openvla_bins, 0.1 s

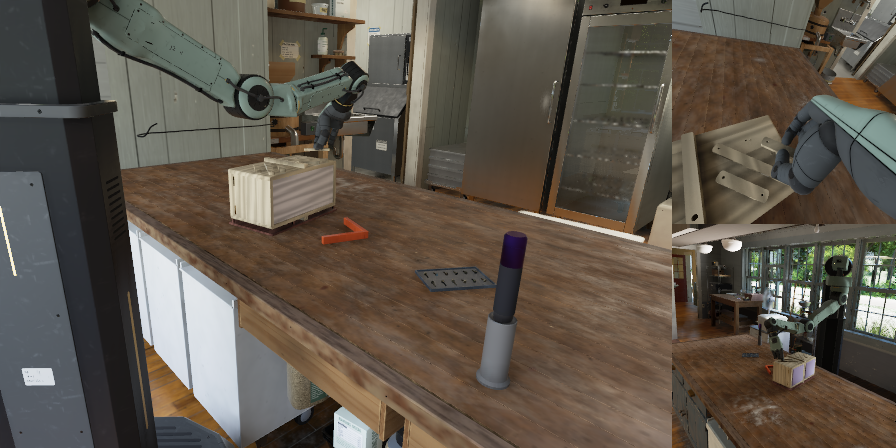R -60 -230 1405, -32 93 19, -12 -24 96, 3, tips 23 39 128, 24 69 131, 8 54 76, -13 51 68. Base. Camera 425, 2 -95 -32

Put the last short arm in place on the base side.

122 130 128 128 129 128 0 128 128 128 128 128 128 128 128 129 128 128 129 128 128 128
